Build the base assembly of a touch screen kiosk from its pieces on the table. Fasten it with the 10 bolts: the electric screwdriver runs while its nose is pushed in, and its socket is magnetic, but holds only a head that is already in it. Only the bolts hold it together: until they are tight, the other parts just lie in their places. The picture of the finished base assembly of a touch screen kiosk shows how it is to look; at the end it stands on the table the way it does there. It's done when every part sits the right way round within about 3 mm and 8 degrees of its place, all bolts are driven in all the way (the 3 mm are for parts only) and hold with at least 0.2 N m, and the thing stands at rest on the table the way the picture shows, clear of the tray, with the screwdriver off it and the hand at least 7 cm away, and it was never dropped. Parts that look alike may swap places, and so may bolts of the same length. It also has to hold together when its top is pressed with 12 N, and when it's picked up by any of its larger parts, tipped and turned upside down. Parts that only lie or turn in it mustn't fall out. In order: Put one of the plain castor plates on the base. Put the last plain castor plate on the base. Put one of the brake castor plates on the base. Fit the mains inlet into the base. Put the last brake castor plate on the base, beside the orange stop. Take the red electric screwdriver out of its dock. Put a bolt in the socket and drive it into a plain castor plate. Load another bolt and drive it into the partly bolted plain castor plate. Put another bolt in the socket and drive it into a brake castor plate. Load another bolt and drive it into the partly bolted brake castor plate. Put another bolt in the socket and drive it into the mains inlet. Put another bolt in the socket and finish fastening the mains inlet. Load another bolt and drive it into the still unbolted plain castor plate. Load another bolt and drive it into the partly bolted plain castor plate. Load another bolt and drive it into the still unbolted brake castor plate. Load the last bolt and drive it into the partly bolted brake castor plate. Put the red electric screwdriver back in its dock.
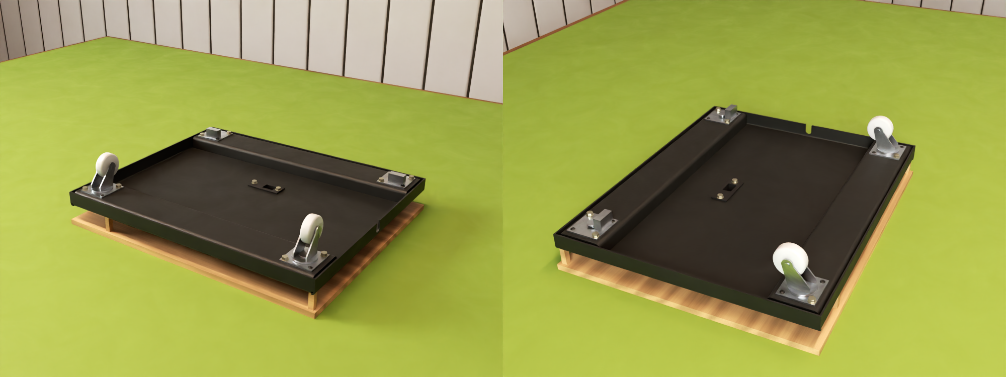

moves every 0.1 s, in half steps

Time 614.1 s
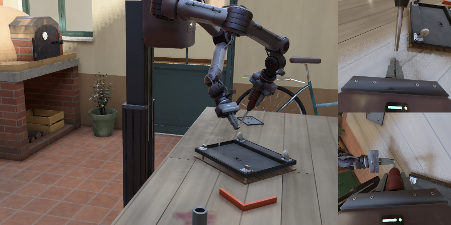C515 R595602680472587541560549437035e559512609 L583639698541569441417500444002e572540794

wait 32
R496504502
R493510507
R489514511e505504510
R489514511
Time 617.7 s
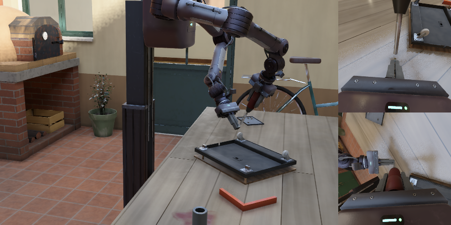C515 R594605681472587541560549437035e560513610 L583639698541569441417500444002e572540794

R491510509
R494506503
R496504500
R498502500
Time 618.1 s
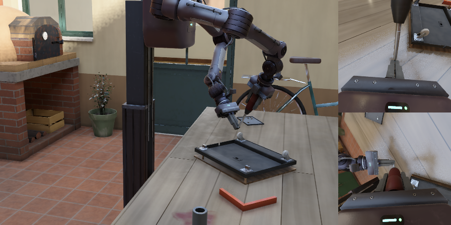C515 R593607683472587541560549437035e560514611 L583639698541569441417500444002e572540794

R498500500
hold
R496498502
R494496503
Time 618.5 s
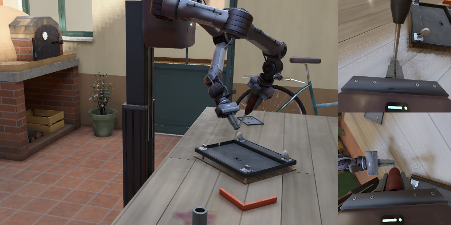C515 R593608683472587541560549437035e560514611 L583639698541570441417500444002e572540794

R494496501
R494496499 L498496498
R494498496
R497500494
